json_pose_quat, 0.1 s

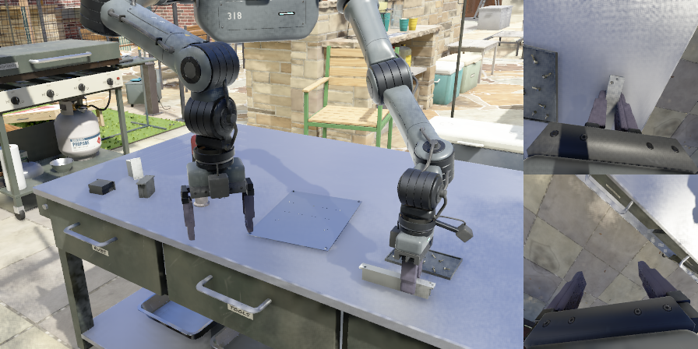R 575 -186 198, -2 2 -100, -1 100 2, 94. L 587 191 27, 0 -1 -100, 72 -70 1, 19. Base. Camera 1371 -255 601, -92 17 -36, 19 98 -3
{"right": {"position": [0.575, -0.186, 0.198], "rotation": [0.012, 0.005, -1.000, -0.008], "gripper": 0.094}, "left": {"position": [0.587, 0.191, 0.027], "rotation": [0.006, 0.921, 0.388, -0.003], "gripper": 0.019}, "base": [0.000, 0.000, 0.000]}

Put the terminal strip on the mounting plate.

{"right": {"position": [0.561, -0.172, 0.202], "rotation": [0.045, 0.023, -0.998, -0.045], "gripper": 0.088}, "left": {"position": [0.585, 0.189, 0.051], "rotation": [0.017, 0.921, 0.388, 0.003], "gripper": 0.007}}
